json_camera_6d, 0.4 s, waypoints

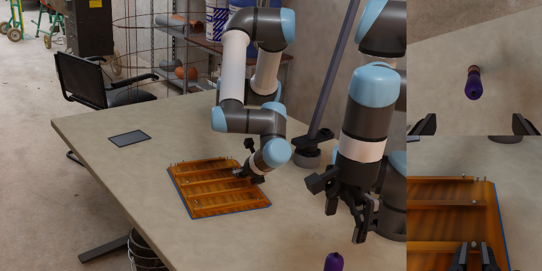R 136 131 1479, -26 31 92, 95 -10 30, 14. L 267 165 832, -4 90 43, -30 -42 86, 84. Camera 1547, 4 -90 -43
{"right": {"position": [0.136, 0.131, 1.479], "rotation": [-0.187, -0.946, 0.263, 0.948, -0.103, 0.302], "gripper": 0.014}, "left": {"position": [0.267, 0.165, 0.832], "rotation": [-0.952, 0.091, -0.291, -0.302, -0.419, 0.856], "gripper": 0.084}}

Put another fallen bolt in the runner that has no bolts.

{"right": {"position": [0.136, 0.129, 1.478], "rotation": [-0.187, -0.946, 0.264, 0.948, -0.103, 0.302], "gripper": 0.014}, "left": {"position": [0.267, 0.165, 0.832], "rotation": [-0.952, 0.092, -0.291, -0.302, -0.419, 0.856], "gripper": 0.084}}
